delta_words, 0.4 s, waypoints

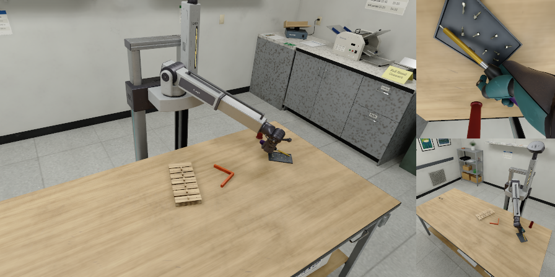R 467 1012 1521, 12 29 95, -23 94 -26, 0, tips 36 65 102, 19 31 73, 5 29 74, -8 26 68, -20 27 68. Base. Camera 1815, 4 55 84, 100 -6 0

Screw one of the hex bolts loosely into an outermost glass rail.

R left 18 up 49 near 10 tipaway 1 cw 4 tipleft 1t499503498i500498492m500500500r500500494l502500483
